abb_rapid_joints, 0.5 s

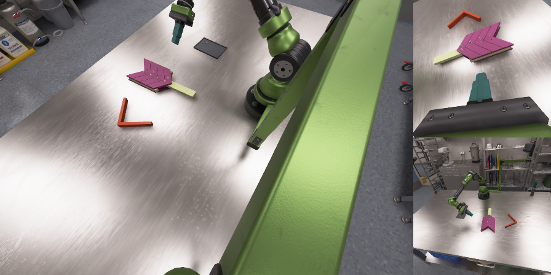R joints 7 49 -25 80 24 106 15, 471 -39 852, 0 71 -70, 99 -9 -9, 0. Camera 11 450 1282, 21 -34 -92, -85 -52 0
MoveAbsJ [6.7,49.3,-25.0,80.1,24.3,105.8,15.0], vmax, fine, tool0;
g_MoveTo 0.0;

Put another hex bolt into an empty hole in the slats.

MoveAbsJ [-1.3,45.1,-41.2,87.7,20.1,83.7,23.4], vmax, fine, tool0;
g_MoveTo 2.9;
